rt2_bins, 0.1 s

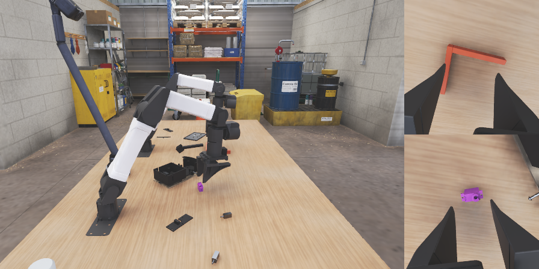R 367 -141 57, -7 -2 -100, -35 94 0, 55. L 399 292 105, -8 0 -100, -3 100 1, 75. Camera 368 -1014 498, 0 96 -30, 100 -1 -1

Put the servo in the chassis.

0 127 128 123 128 129 127 69 128 128 128 128 128 128 0
